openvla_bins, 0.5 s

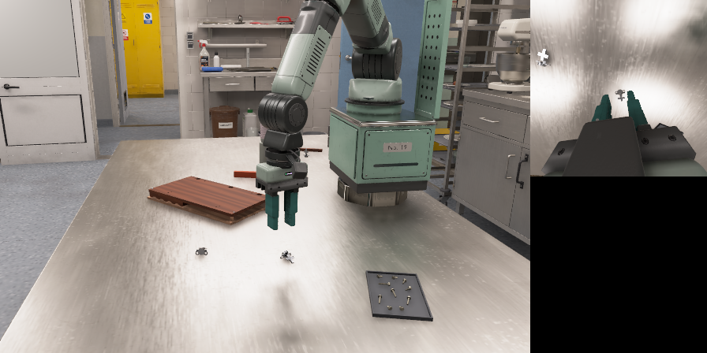R 33 91 961, 0 96 29, 87 -14 48, 31. Camera 443, 0 -96 -29

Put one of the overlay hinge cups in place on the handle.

131 129 124 155 126 143 70
